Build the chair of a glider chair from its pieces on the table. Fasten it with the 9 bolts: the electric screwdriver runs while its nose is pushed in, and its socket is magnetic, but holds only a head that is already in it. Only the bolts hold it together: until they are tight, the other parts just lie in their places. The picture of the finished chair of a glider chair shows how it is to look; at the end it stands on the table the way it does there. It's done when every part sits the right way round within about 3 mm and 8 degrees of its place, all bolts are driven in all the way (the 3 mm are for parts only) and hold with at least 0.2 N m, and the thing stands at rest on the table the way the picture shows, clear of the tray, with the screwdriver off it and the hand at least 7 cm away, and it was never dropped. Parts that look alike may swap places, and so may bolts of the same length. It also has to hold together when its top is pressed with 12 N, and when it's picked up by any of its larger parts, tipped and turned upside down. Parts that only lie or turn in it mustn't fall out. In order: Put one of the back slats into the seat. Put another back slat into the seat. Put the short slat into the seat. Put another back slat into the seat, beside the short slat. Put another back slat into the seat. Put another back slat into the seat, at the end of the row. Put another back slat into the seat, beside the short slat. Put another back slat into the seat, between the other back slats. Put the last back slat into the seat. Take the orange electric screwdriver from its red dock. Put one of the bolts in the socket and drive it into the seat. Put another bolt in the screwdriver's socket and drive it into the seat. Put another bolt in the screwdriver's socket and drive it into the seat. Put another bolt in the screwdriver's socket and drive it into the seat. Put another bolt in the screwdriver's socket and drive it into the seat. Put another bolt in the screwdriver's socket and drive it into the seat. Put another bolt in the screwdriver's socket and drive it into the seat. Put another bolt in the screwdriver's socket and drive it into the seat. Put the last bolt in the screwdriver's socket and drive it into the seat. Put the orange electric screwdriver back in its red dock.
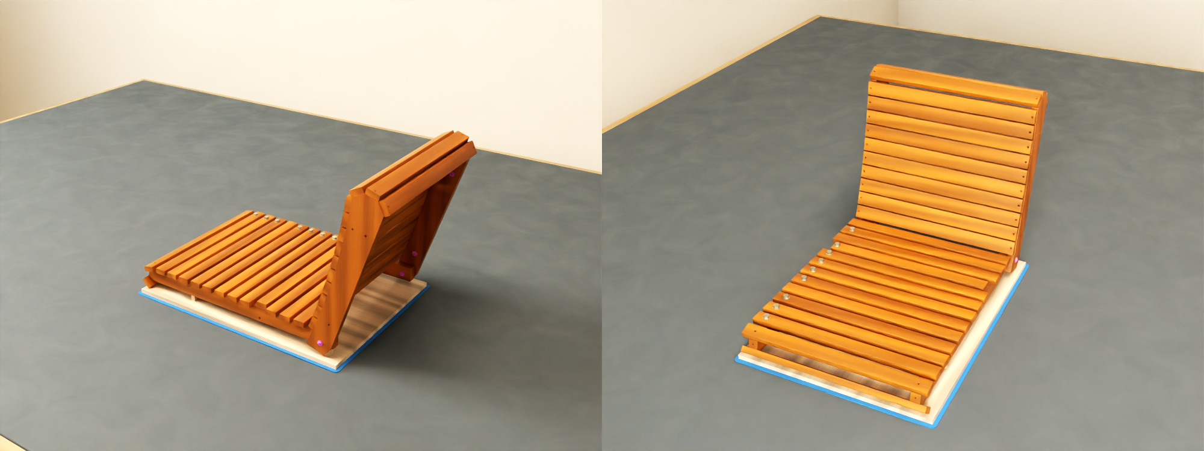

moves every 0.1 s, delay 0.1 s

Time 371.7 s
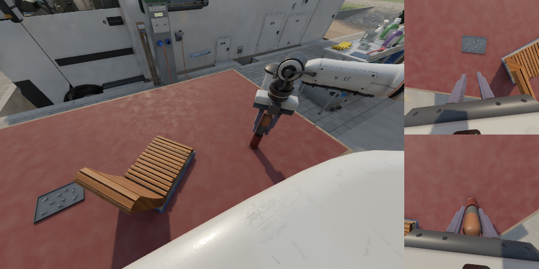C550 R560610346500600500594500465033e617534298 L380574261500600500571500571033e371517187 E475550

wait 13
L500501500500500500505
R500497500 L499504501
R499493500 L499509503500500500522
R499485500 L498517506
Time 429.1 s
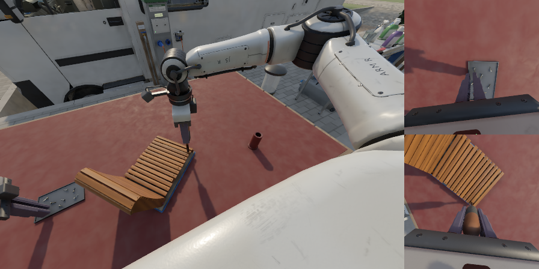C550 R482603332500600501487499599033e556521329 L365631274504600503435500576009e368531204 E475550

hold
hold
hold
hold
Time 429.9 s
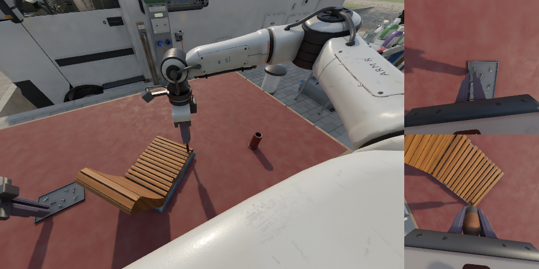C550 R482603332500600501487499599033e556521329 L365631274504600503435500576009e368531204 E475550

hold
hold
hold
hold
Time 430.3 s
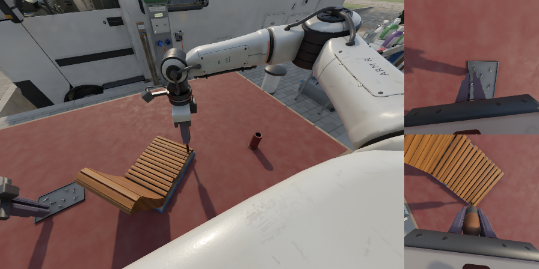C550 R482603332500600501487499599033e556521329 L365631274504600503435500576009e368531204 E475550

hold
hold
hold
hold
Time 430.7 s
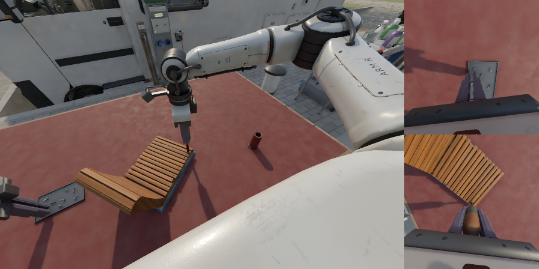C550 R482603332500600501487499599033e556521329 L365631274504600503435500576009e368531204 E475550

hold
hold
hold
hold
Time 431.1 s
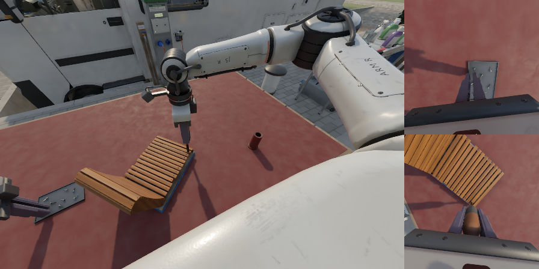C550 R482603332500600501487499599033e556521329 L365631274504600503435500576009e368531204 E475550

hold
hold
hold
hold
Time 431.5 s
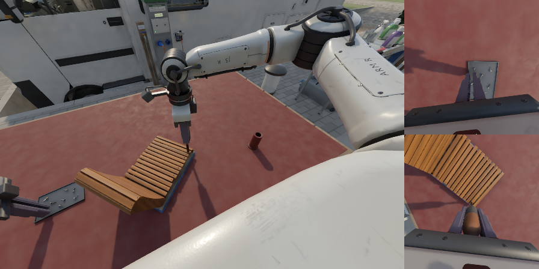C550 R482603332500600501487499599033e556521329 L365631274504600503435500576009e368531204 E475550

hold
hold
hold
hold
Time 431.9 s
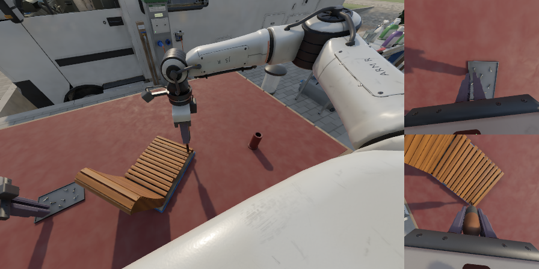C550 R482603332500600501487499599033e556521329 L365631274504600503435500576009e368531204 E475550

hold
hold
hold
hold
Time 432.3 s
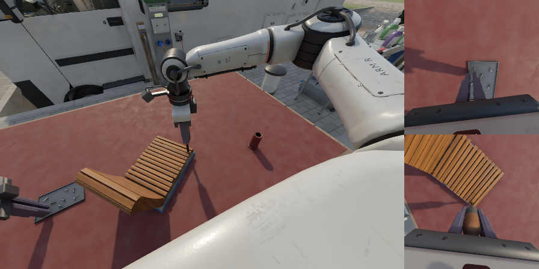C550 R482603332500600501487499599033e556521329 L365631274504600503435500576009e368531204 E475550

hold
hold
hold
hold
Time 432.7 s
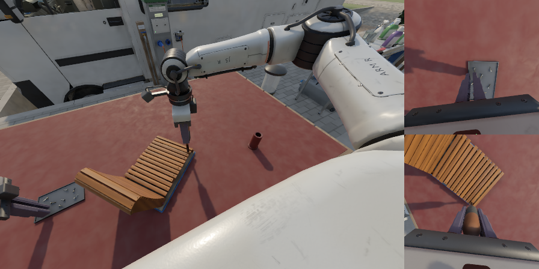C550 R482603332500600501487499599033e556521329 L365631274504600503435500576009e368531204 E475550

R501504500
R500500500 L498502502
R499496500 L495503503
R499495499 L494505504
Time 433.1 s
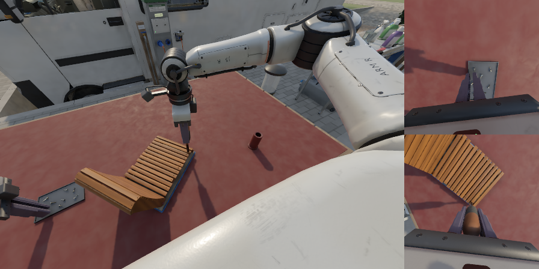C550 R482602332500600500487500599033e556521328 L364631274504600503435500576009e368531205 E475550

R500492499 L494507505
R500488500 L496508503
R500487501 L499508501
R500489501 L500506500
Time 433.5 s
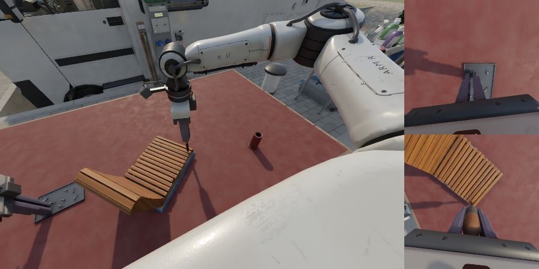C550 R482599332500600500487500599033e556520328 L362634276504600503435500576009e368532207 E475550

R500491500e500493499 L500504500
hold
hold
hold
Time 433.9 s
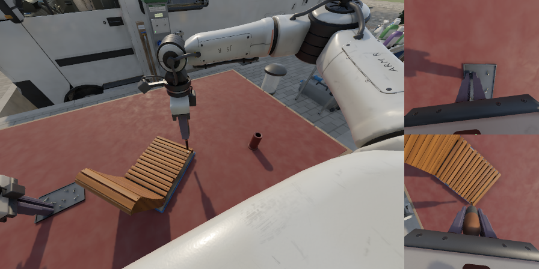C550 R482596332500600500487500599033e556518328 L362636276504600503435500576009e368533208 E475550

L500501500500500500492
R500499500
hold
hold
hold
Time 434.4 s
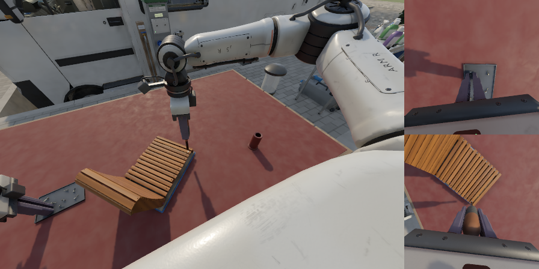C550 R482596332500600500487500599033e556518328 L362636276504600503435500576002e368533208 E475550

hold
hold
hold
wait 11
R500497499 L499500499
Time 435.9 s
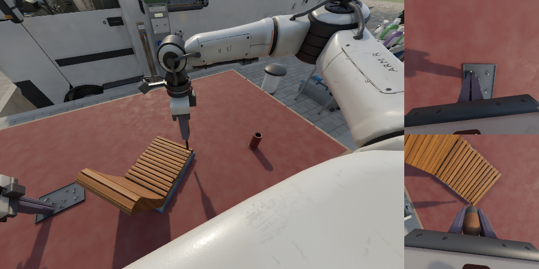C550 R482596332500600500487500599033e556518328 L362636276504600503435500576002e368533208 E475550

R500494499500502500500 L499499499
R500489498500504500500 L500495500
R500482497500506500500 L501490501
R500476495500508500500 L503487503501503499500
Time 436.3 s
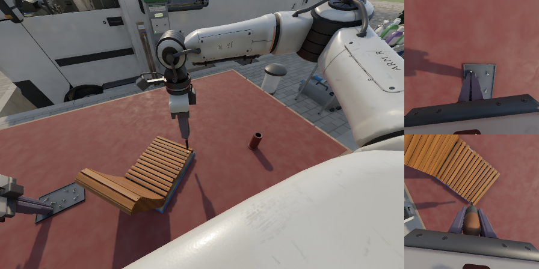C550 R482593332500600500491500600033e556517328 L362634276504600503435500576002e368533208 E475550

R499471495500510500500 L508484508502509497500
R498469494500510500500 L514481515504516495500
R498468494500510500500 L521479522507522493500
R499467493500511500500 L526480524509526493500
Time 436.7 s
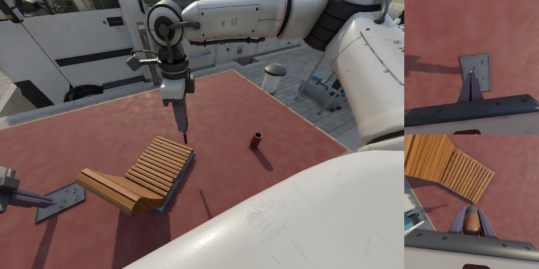C550 R482579329500600500507500600033e556510326 L368626282512599508454499589002e368531208 E475550

R500467493499511500500e500481493 L530481525511528493500
R500468493500511500500 L534481524512529493500
R500469493500511500500 L535481522514529493500
R499469493500511500500 L536481521515529494500
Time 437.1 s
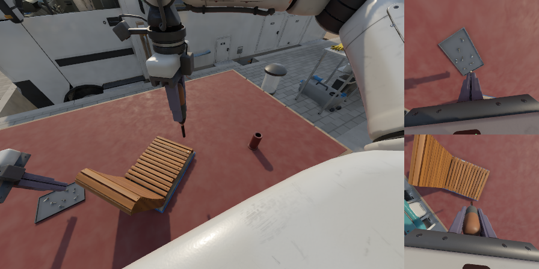C550 R482567326500600500522500598033e556504323 L380618292525596515489487599002e368531209 E475550

R499469494500510500500 L537480520516529495500
R499468493500510500500 L538479519517528495500
R500468492500511500500 L538480518518527496500
R500470492500511500500 L538480518520526497500e500502503
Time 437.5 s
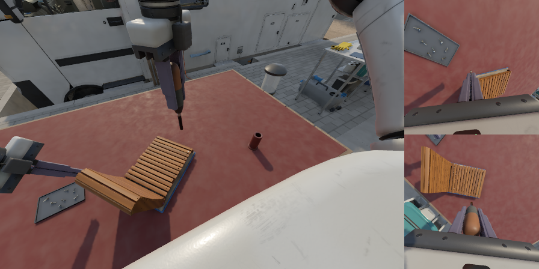C550 R481552323499600500540500592033e555496319 L398609301542587525532460586002e368534211 E475550

R500474492500509500500 L539481518521525497500
R499480493500507500500 L539481517522525497500
R500489495500505499500 L539481516522524498500
R500494497500503500500 L540480516523523499500
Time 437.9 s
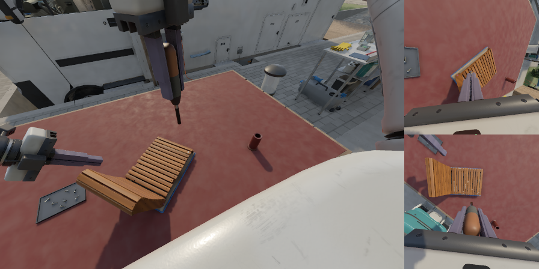C550 R481545320500600500550500587033e554493317 L415601309556576533557436551002e369537213 E475550

R500499499 L541481514525522500500
L541481513526521500500
R500501500 L541482512526520500500
L541482512527519501500
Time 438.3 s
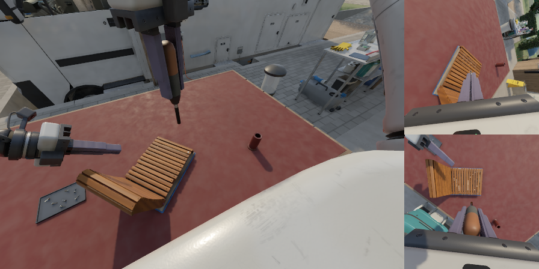C550 R481545320500600500551500586033e555493317 L433593315567563539567426504002e370542216 E475550

L541482511528517501500e503511508
L541482511528516502500
L541482510529515502500
L542482509530514502500
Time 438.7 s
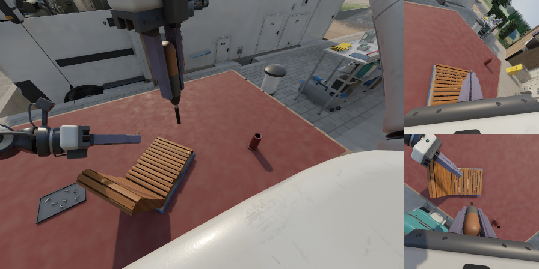C550 R481545320500600500551500586033e555493317 L449586320575549544565434463002e371545219 E475550

L542484507530513503500
L542486504531511503500
L542488501531510503500
L539491498530508503500
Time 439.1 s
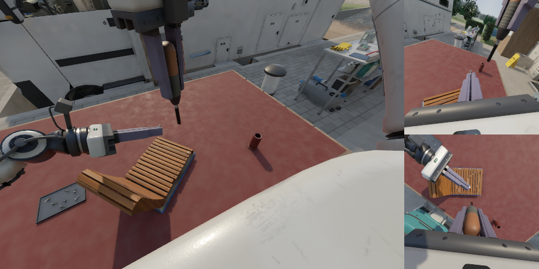C550 R481545320500600500551500586033e555493317 L467580322582532548557463427002e374555224 E475550

L533495494527506503500
L525499492522505503500
L515501492515503502500
L508501495508501501500
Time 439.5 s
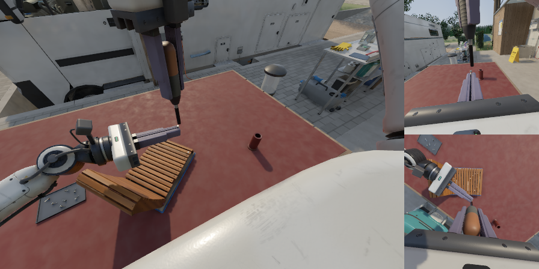C550 R481545320500600500551500586033e555493317 L481578319585517550551497414002e379569225 E475550

L503500498503501500500
Le498500502
L500501500500500500500
hold
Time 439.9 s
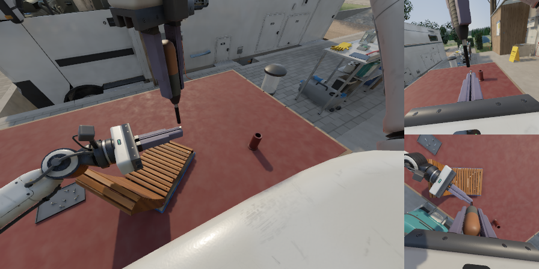C550 R481544320500600500551500586033e555492317 L482577319586516549550500413002e380568225 E475550

R500498500
hold
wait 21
R501500499
R501503498
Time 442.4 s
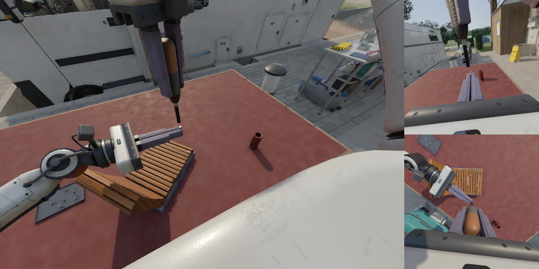C550 R481544320500600500551500586033e554492317 L482577319585516550550500414002e379568225 E475550

R502505497
R502505497
R501504498 L500499500
R500503499
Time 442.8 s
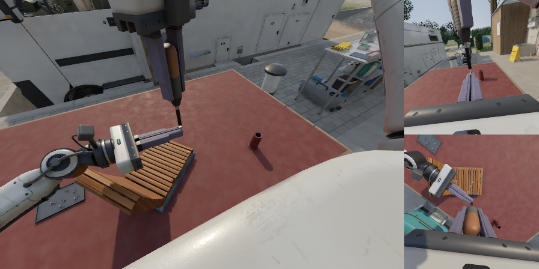C550 R482546319499600500551500586033e556493317 L482577319585516550550500414002e379568225 E475550

R500503500
R500502500
hold
hold
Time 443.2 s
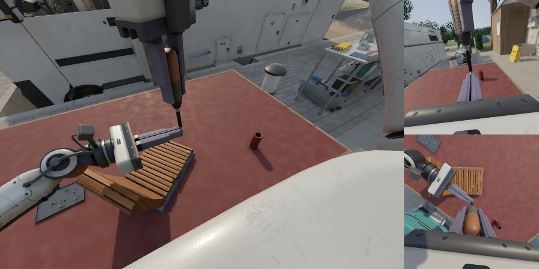C550 R482547319499600500551500586033e556493318 L482577319585516550550500414002e379568225 E475550

hold
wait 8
R500500499499497499500e499498499
R500500499499490499500
R500500499500485500500
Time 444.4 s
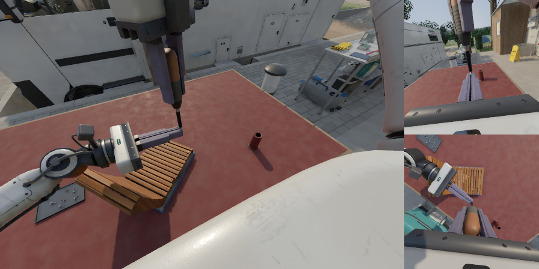C550 R482547319500600500547500588033e555493317 L482577319585516549550500413002e379568225 E475550

R500500500500483500500
R500500500499483500500
R500500500499482500500
R500500499500482500500
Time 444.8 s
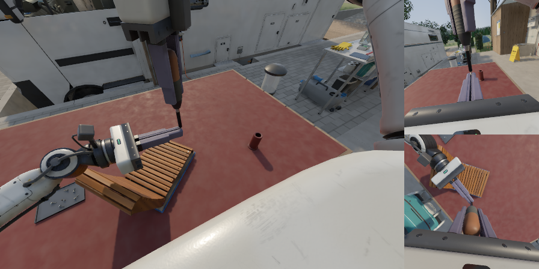C550 R482547319500600500523500597033e555495318 L482577319585516550550500414002e379568225 E475550

R500500499500483500500
R500500499499483500500
R500500500499483500500
R500500500500483500500
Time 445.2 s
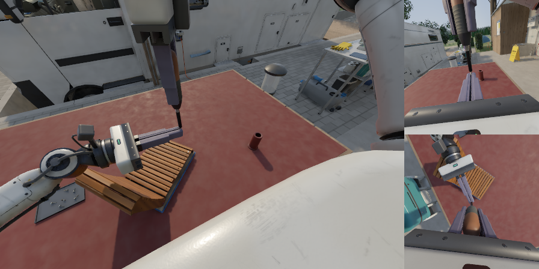C550 R482548319500600500497500600033e555497320 L482577319585516550550500414002e379568225 E475550

R500500499500483500500
R500500499499482500500e499501501 L500500499
R499499499499482500500
R499499500500483500500
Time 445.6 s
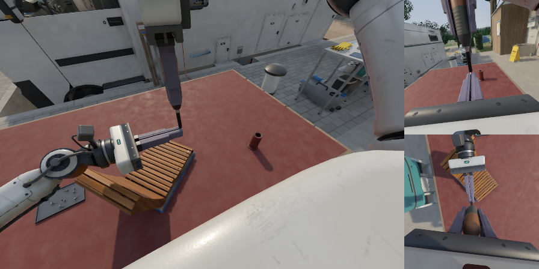C550 R482548319500600500470500595033e554498320 L482577319585516550550500414002e379568225 E475550

R500499499500483500500
R500498499500483500500
R500498499500483500500
R500499499499483500500e499501500
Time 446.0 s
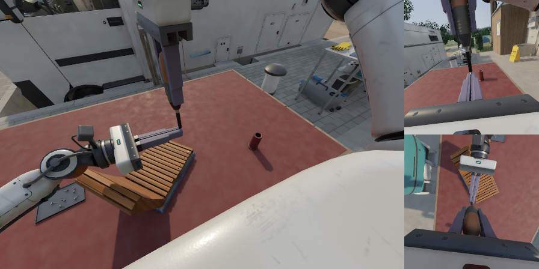C550 R482548319500600500447500585033e554500321 L482577319585515550550500414002e379568224 E475550

R500499500499483500500e501496497
R500499500500488500500
R500499499500499500500e501495497
R500499500500505500500
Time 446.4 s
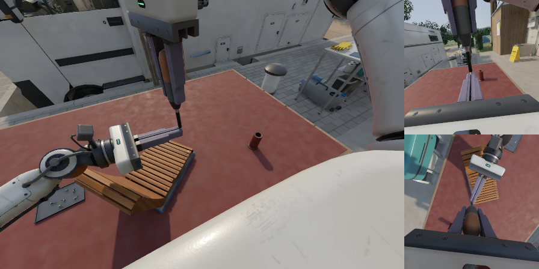C550 R481548319500600500431500572033e554499321 L482577319585516550550500414002e379568225 E475550

R500498500500504500500
hold
L500500500
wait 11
L500501500500500500514
L500501500500500500506
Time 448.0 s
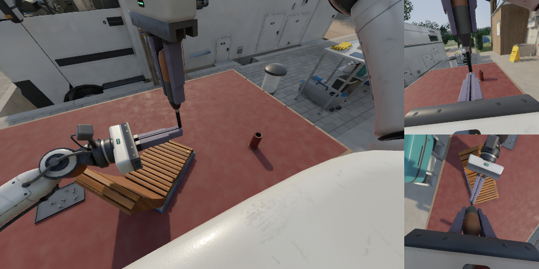C550 R481547319500600500434500576033e554497320 L482577319585516550550500414002e379568225 E475550

hold
hold
R500498500
R500497500
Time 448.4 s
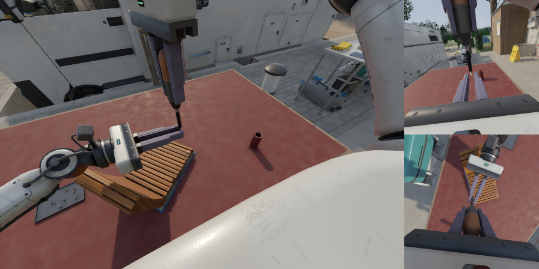C550 R481547319500600500434500576033e554497320 L482577319585515550550500414016e379568225 E475550

R500495500
R500492501
R499491501
R499492502
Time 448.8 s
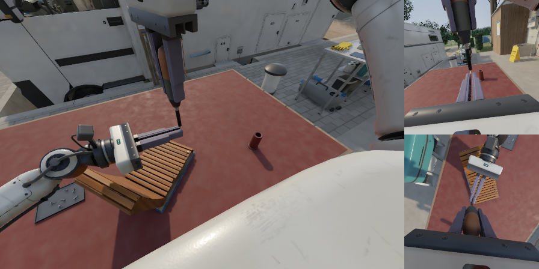C550 R481546319500600500434500575033e554497320 L482577319585516550550500414006e379568225 E475550

R499494502
R499496502
R499497501
hold
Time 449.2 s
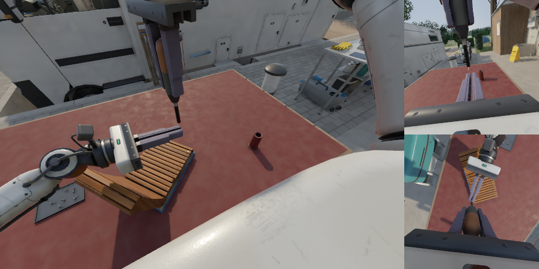C550 R481543320500600500434500576033e553496319 L482577319585516550550500414006e379568225 E475550

hold
hold
hold
hold
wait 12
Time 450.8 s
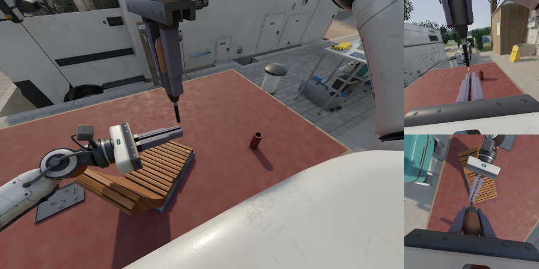C550 R481543320500600500434500576033e553496319 L482577319585516550550500414006e379568225 E475550

hold
hold
R500500500
R501503501500501500500 L499499499
R501507502500503500500 L497499498500500501500
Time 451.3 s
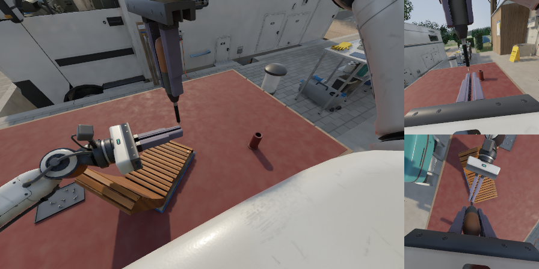C550 R481543320500600500434500575033e553496319 L482577319585516550550500414006e379568225 E475550

R501515503500506500500 L491497497501500503500
R500523505500508500500 L483495495503501507500
R500530506500510500500 L474494492505502513500
R500534506500512500500 L466496490507504518503
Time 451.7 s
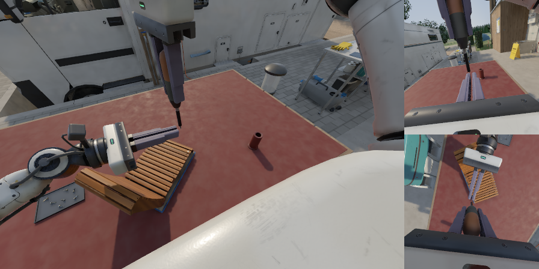C550 R481552322500600500442500582033e554500321 L476575317584521549549506413006e375562221 E475550

R501535507500512500500e505511506 L458500490508506522500
R501535508500512500500 L453504490509507525504
R502535508500513500500 L450508491509509526500
R502535507500513500500 L448512491508510525500
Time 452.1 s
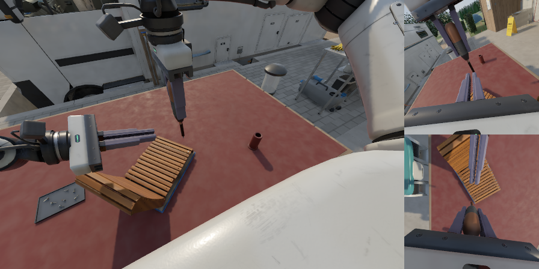C550 R481566325500600500456500590033e556505324 L460576313579539547538529412009e371554215 E475550

R501534506500512501500 L448513492507511525500
R501535505500512500500 L449514492507513525500
R501535505500511500500 L451516492506514525500
R501533505500510500500e500511503 L452519492505515525505
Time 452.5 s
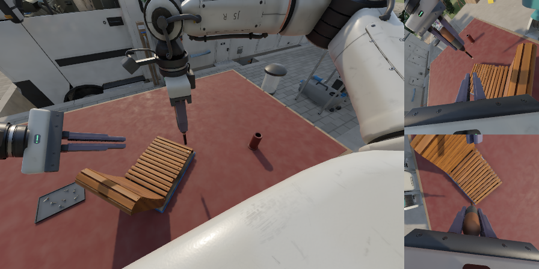C550 R482582327500600500474500597033e557512326 L438581309567562541508548413009e369549211 E475550

R501526504500508500500 L451521492504516524500e499491502
R500519502500506500500 L451523492504517523500
R500511501 L452524493503517523500
R500505500 L454526493501518523497
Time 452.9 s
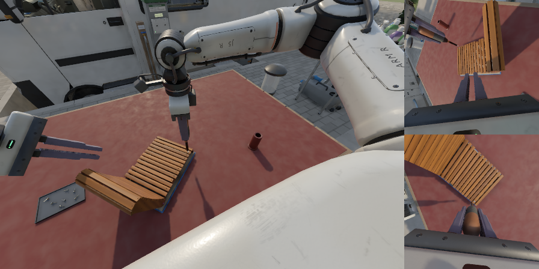C550 R482595329500600500487500599033e556517327 L414592305548582531465550421014e369545211 E475550

R500501499 L456528493500519522500
L457531493499520521500
L459534493498520521500
L463536494497520520500
